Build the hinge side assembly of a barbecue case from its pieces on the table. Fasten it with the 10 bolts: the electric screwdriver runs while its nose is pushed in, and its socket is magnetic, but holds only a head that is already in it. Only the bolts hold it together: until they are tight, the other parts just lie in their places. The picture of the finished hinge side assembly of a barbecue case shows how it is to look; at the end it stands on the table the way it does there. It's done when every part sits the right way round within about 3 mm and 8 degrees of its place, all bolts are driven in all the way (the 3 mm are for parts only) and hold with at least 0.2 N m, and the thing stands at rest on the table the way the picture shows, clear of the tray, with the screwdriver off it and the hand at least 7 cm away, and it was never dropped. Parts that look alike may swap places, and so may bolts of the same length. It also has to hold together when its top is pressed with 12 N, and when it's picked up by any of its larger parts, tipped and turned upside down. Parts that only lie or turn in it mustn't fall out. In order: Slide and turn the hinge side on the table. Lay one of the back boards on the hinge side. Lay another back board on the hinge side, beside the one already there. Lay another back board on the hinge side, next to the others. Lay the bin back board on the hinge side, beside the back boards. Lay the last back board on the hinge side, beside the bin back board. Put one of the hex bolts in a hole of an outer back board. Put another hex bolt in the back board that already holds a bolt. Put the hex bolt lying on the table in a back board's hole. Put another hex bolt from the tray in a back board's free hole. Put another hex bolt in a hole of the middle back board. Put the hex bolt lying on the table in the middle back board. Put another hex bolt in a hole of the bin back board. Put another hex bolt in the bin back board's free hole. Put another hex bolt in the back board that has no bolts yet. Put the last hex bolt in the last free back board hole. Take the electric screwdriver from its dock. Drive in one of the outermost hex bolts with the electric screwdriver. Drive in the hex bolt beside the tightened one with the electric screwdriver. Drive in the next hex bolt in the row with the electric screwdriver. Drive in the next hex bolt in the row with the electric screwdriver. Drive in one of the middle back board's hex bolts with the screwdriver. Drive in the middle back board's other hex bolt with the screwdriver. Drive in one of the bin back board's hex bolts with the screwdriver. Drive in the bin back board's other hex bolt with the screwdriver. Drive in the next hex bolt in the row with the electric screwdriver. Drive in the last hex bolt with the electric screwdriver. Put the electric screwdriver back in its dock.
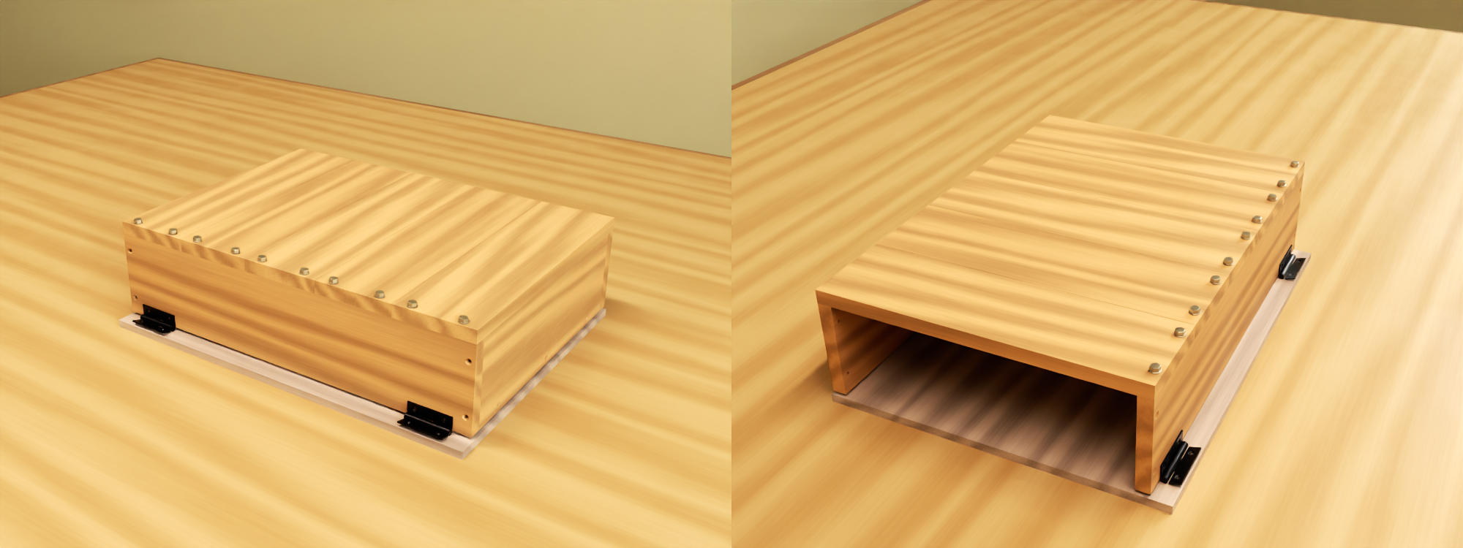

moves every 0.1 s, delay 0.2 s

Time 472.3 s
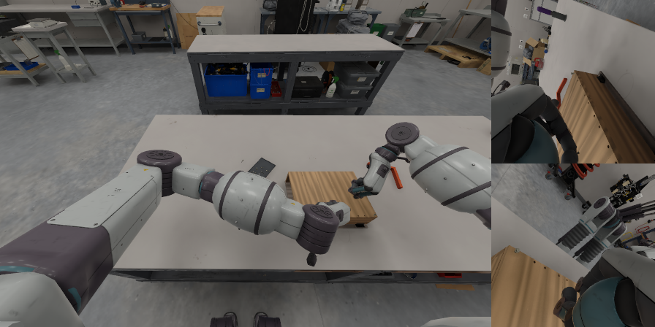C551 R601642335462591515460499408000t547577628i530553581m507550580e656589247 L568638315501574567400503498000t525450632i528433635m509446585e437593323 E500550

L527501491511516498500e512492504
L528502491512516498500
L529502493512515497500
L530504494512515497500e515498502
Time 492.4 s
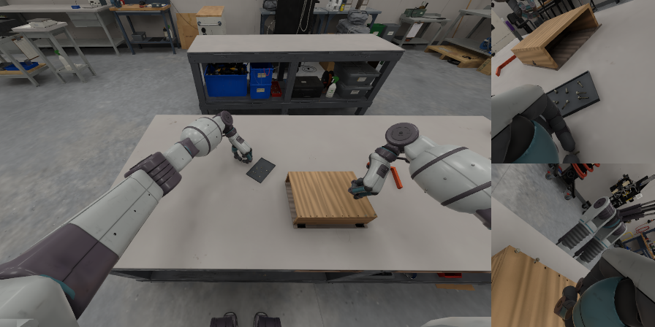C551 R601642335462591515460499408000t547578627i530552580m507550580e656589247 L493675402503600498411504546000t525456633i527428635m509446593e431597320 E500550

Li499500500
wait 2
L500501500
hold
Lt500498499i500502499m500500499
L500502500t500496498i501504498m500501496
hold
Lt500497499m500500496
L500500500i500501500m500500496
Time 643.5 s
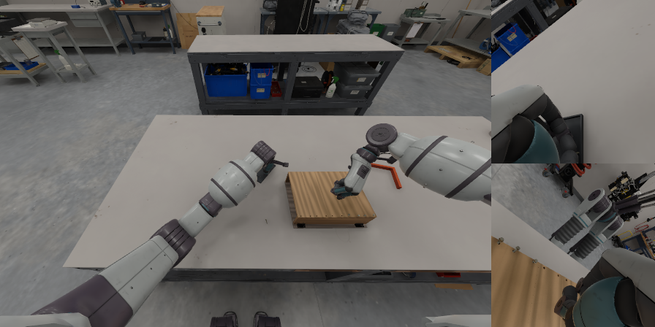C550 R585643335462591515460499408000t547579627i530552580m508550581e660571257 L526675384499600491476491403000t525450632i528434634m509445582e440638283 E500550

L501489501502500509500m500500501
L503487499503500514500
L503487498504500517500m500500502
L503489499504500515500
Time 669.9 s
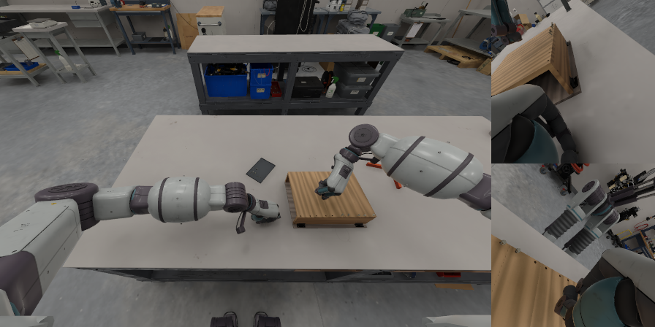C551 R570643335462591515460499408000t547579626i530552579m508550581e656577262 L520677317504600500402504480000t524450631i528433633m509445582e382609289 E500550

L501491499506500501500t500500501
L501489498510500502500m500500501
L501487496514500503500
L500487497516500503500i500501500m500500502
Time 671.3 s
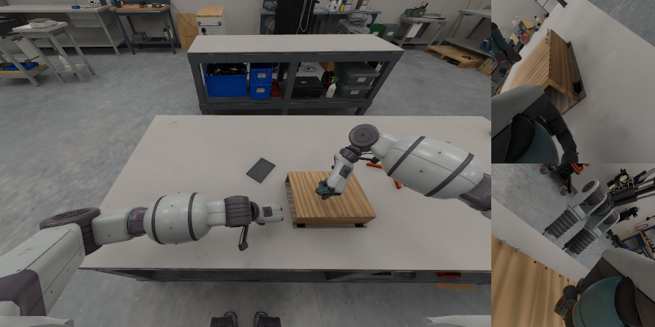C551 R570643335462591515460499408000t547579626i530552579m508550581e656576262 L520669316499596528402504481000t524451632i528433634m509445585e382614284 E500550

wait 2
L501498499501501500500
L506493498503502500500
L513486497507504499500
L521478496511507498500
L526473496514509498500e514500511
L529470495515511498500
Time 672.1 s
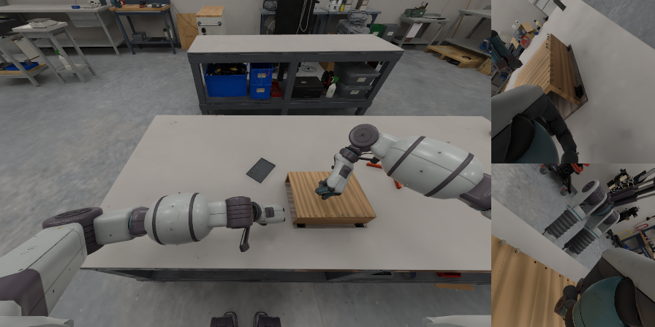C551 R570643335462591515460499408000t547579626i530552579m508550581e656576262 L524665316501594534401506486000t524451632i528433634m509445585e385615285 E500550

L531471495516511497500
L531476494516511497500
L531478494516511497500
L531481495517511498500
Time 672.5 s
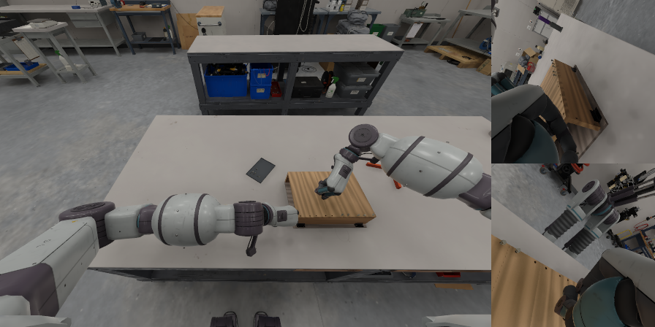C551 R570644335462591515460499408000t547579626i530552579m508550581e656577262 L536653315510585552401511502000t524451632i528433634m509445585e392616290 E500550

L531483495517511497500
L532486495516511497500e520502511
L531488496516512497500
L531491497516512497500
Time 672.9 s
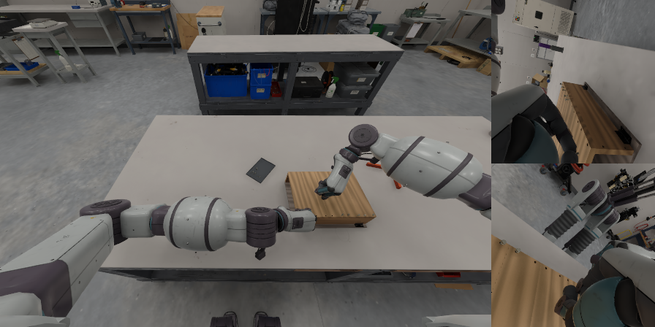C551 R570643335462591515460499408000t547579626i530552579m508550581e656577262 L549645314522570568403511520000t524451632i528433634m509445585e401618294 E500550

L531494495516511497500
L530496495516511497500
L530498495516512497500
L530501497517512497500
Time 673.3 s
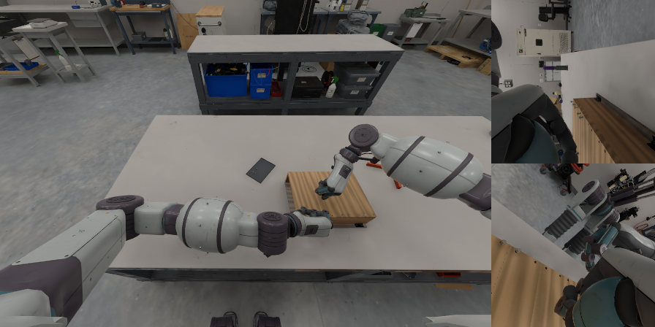C551 R570643335462591515460499408000t547579626i530552579m508550581e656576262 L563641312536552577408508537000t524451632i528433634m509445585e409619297 E500550

L529504498516511498500
L527508499514510498500
L524512502511508498500e515504502
L518517505507505498500
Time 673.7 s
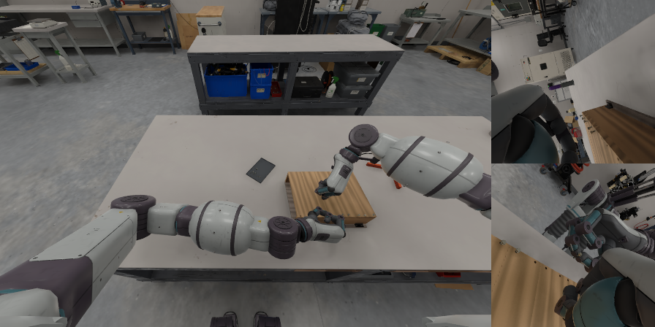C551 R570643335462591515460499408000t547579626i530552579m508550581e656576262 L577641311551531580416499554000t524451632i528433634m509445585e416620299 E500550

L513517508504503499500
L507516508
L504513506
L502509503
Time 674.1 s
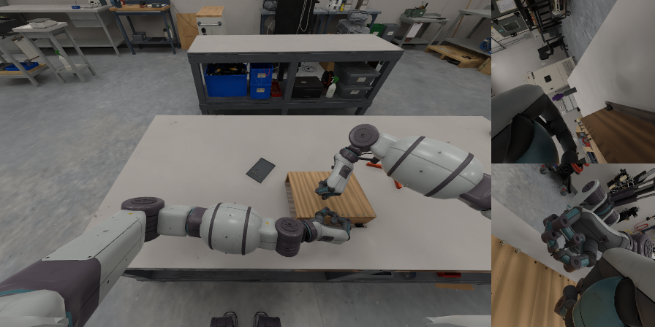C551 R570643335462591515460499408000t547579626i530552579m508550581e656576262 L583646314555524580418496558000t524451632i528433634m509445585e420623297 E500550

L501504501
hold
hold
hold
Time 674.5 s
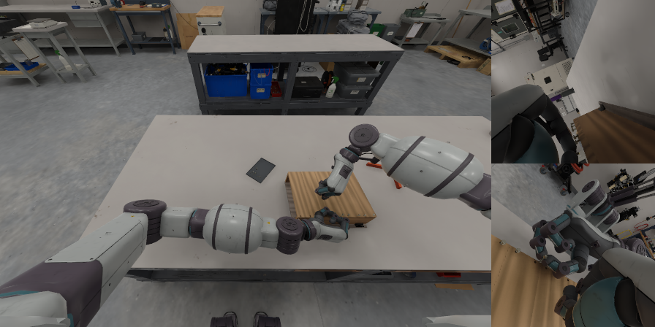C551 R570643335462591515460499408000t547579626i530552579m508550581e656576262 L584649315556524580419496558000t524451632i528433634m509445585e420624296 E500550

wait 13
L500501500
L501502499
L502504499
L502504499
L501504500
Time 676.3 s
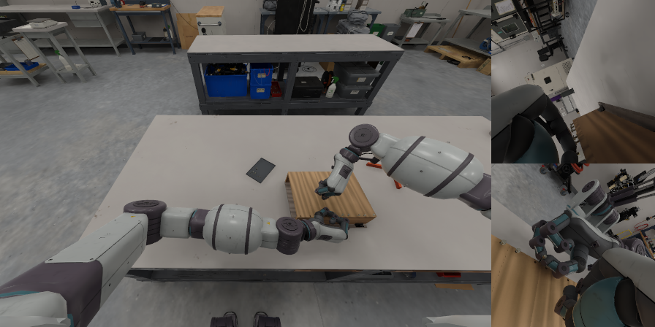C551 R570643335462591515460499408000t547579626i530552579m508550581e656576262 L584650314556524580419496558000t524451632i528433634m509445585e421624296 E500550

L500502500
hold
hold
hold
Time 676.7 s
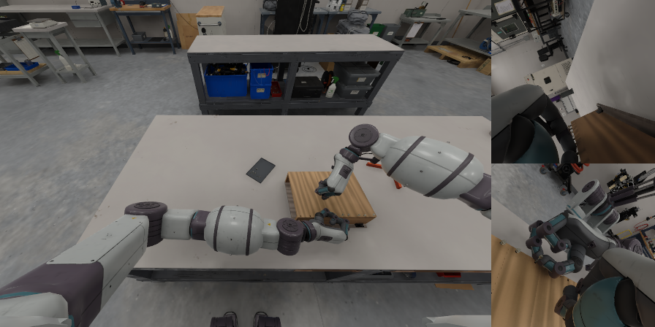C551 R570643335462591515460499408000t547579626i530552579m508550581e656576262 L584651314556524580419496558000t524451632i528433634m509445585e421625295 E500550

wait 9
L500501500
L500502500
hold
hold
hold
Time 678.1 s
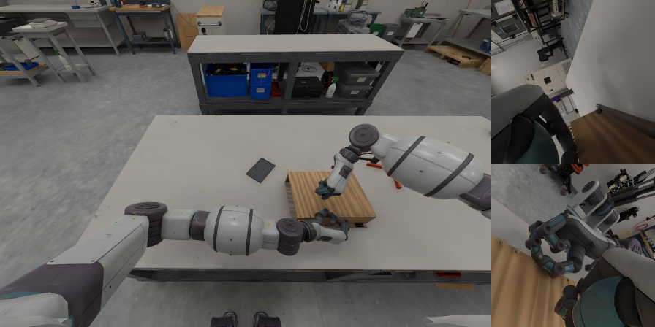C551 R570643335462591515460499408000t547579626i530552579m508550581e656576262 L585651314556524580419496558000t524451632i528433634m509445585e421625295 E500550

hold
hold
hold
hold
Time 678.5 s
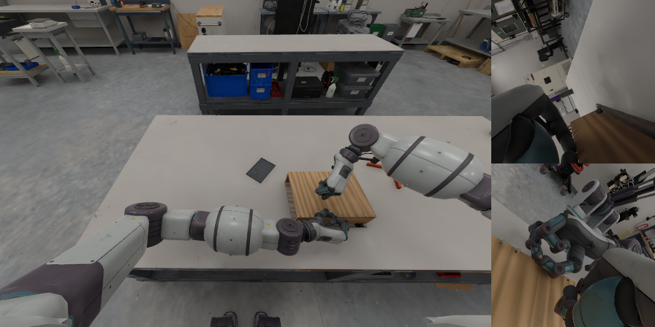C551 R570643335462591515460499408000t547579626i530552579m508550581e656576262 L584651314556524580419496558000t524451632i528433634m509445585e421625295 E500550

hold
hold
hold
hold
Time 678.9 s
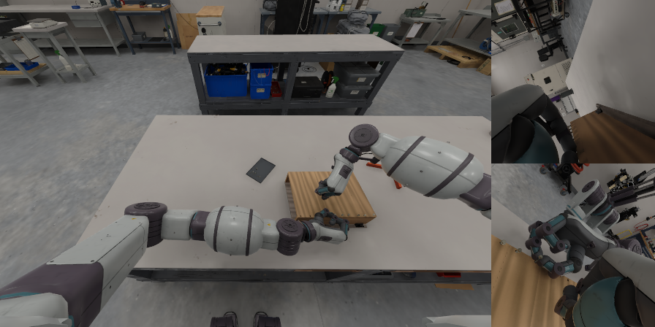C551 R570643335462591515460499408000t547580626i530552579m508550581e656576262 L584651314556524580419496558000t524451632i528433634m509445585e421625295 E500550

hold
Lm500501501
Lt500502500i499498500m500501503
Lt500505501i499495501m500501506
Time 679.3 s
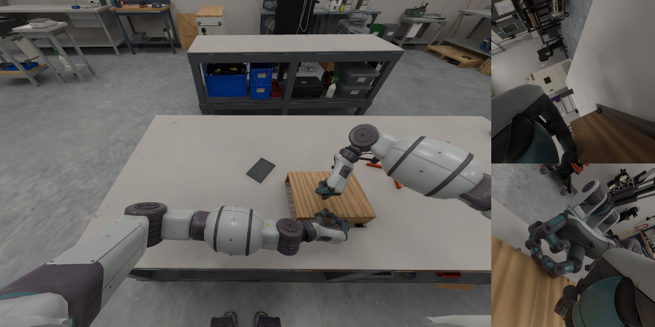C551 R570643335462591515460499408000t547580626i530552579m508550581e656576262 L584651314556524580419496558000t524451632i528433634m509445585e421625295 E500550

Lt500506501i499493501m500500507
hold
hold
hold
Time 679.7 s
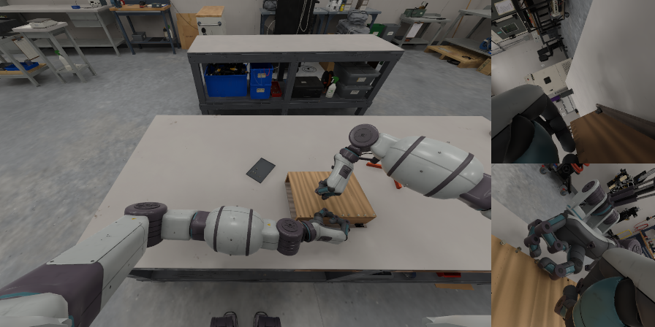C551 R570643335462591515460499408000t547580626i530552579m508550581e656576262 L584651314556524580419496558000t524456633i527427635m509446592e421625295 E500550

Lt500501500
hold
hold
hold
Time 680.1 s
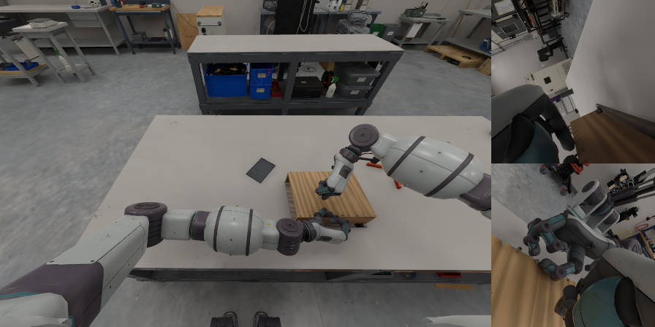C551 R570643335462591515460499408000t547580626i530552579m508550581e656576262 L584651314556524580419496558001t524457633i527426635m509446593e421625295 E500550

hold
hold
hold
hold
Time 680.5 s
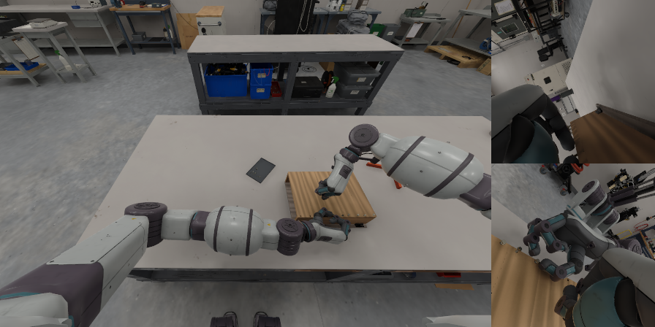C551 R570643335462591515460499408000t547580626i530552579m508550581e656576262 L584651314556524580419496558001t524457633i527426635m509446593e421625295 E500550

hold
hold
hold
hold
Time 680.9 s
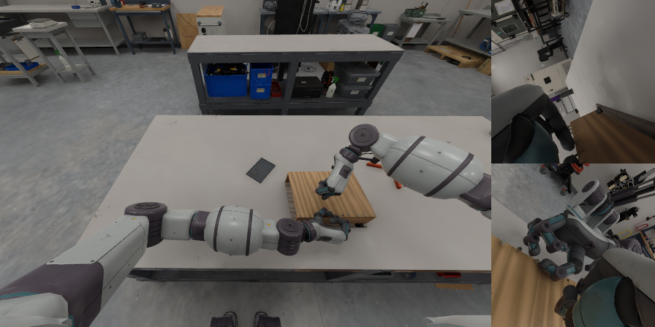C551 R570643335462591515460499408000t547580626i530552579m508550581e656576262 L584651314556524580419496558001t524457633i527426635m509446593e421625295 E500550

hold
hold
hold
hold
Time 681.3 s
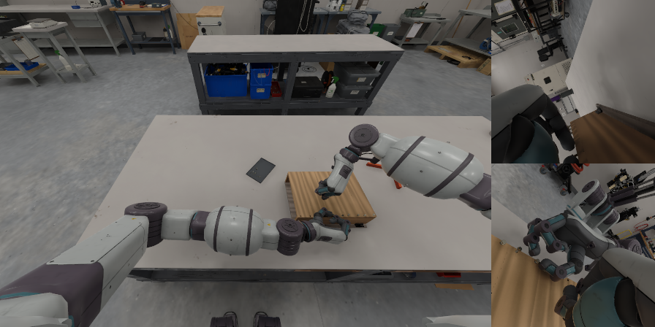C551 R570643335462591515460499408000t547580626i530552579m508550581e656576262 L584651314556524580419496558001t524457633i527426635m509446593e421625295 E500550

hold
hold
hold
hold
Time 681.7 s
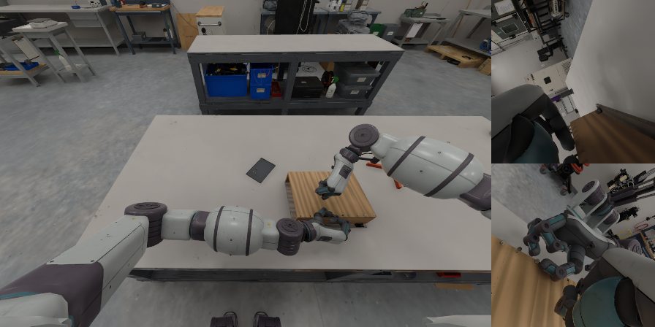C551 R570643335462591515460499408000t547580626i530552579m508550581e656576262 L584651314556524580419496558001t524457633i527426635m509446593e421625295 E500550

hold
hold
hold
hold
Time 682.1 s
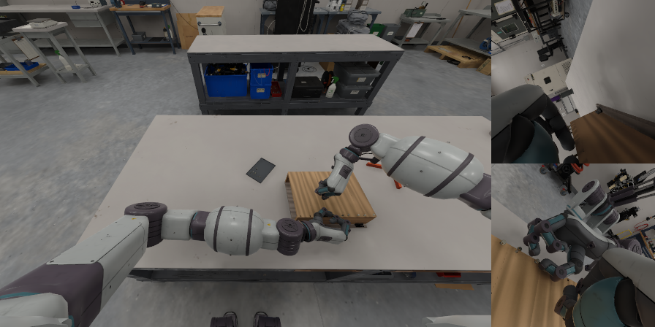C551 R570643335462591515460499408000t547580626i530552579m508550581e656576262 L584651314556524580419496558001t524457633i527426635m509446593e421625295 E500550

hold
L499499499
L498499497
L497496495
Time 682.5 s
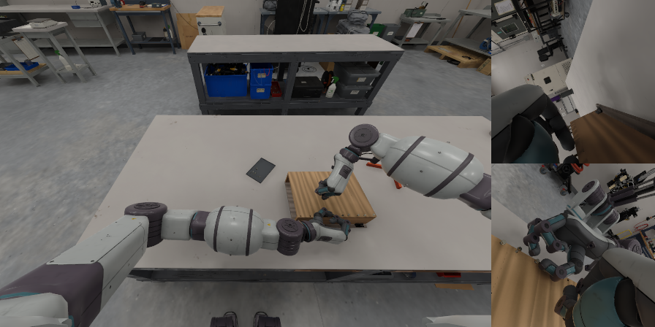C551 R570643335462591515460499408000t547580626i530552579m508550581e656576262 L584651314556524580419496558001t524457633i527426635m509446593e421625295 E500550

L496493493
L494486492
L493480491
L488476492500498502500t500499500i500501500
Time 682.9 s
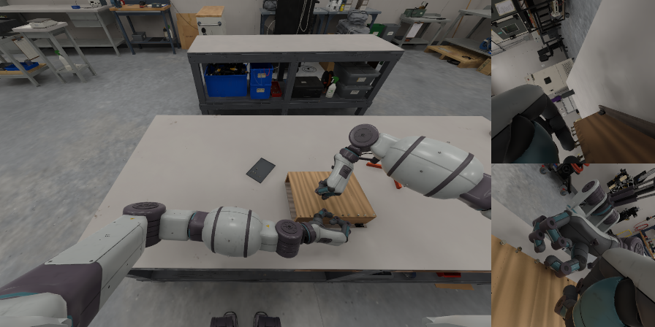C551 R570643335462591515460499408000t547580626i530552579m508550581e656576262 L583648312556524580419496558001t524457633i527426635m509446593e419624295 E500550

L481478493501495505500
L473482495502491508500
L466489495503488511500t500499500e492491506
L462493497503487513500
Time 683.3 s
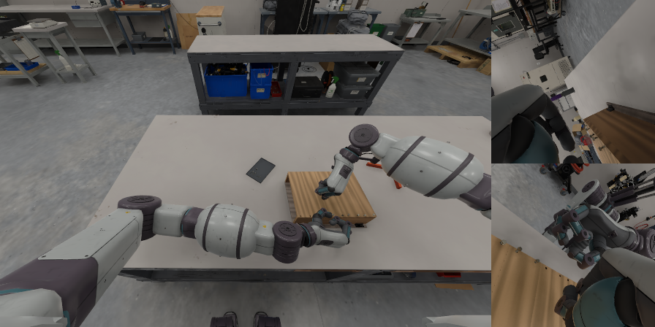C551 R570643335462591515460499408000t547580626i530552579m508550581e656576262 L575640309549526583416491553000t524457633i527427635m509446593e416620299 E500550

L461495499502486514500
L463497502501486515500
L465498504500486516500
L466499507499486516500e508495508
